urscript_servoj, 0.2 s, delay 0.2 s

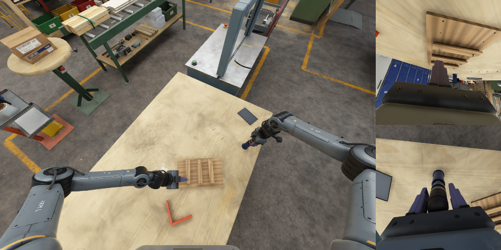R joints 75 50 -114 71 -54 1 39, 493 -433 134, 0 -1 -100, -96 26 -1, 51. L joints 46 42 -109 107 -12 -15 37, 256 21 98, 3 -66 -75, 100 3 1, 0. Torso joints 578. Base. Head 0 64. Camera 222 0 930, 44 0 -90, 0 -100 0
servoj([1.3099, 0.8767, -1.9824, 1.2433, -0.9349, 0.0206, 0.6797]) # right
rq_move(117) # right
servoj([0.7973, 0.7371, -1.9107, 1.8743, -0.2152, -0.2608, 0.6390]) # left
rq_move(255) # left
set_torso([0.578])
set_base([0.000, 0.000, 0.0000])
set_head([0.0019, 1.1183])

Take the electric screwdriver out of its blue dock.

servoj([1.3139, 0.8798, -1.9813, 1.2479, -0.9398, 0.0205, 0.6803]) # right
rq_move(186) # right
servoj([0.7963, 0.7347, -1.9105, 1.8720, -0.2146, -0.2610, 0.6390]) # left
set_head([0.0038, 1.1185])
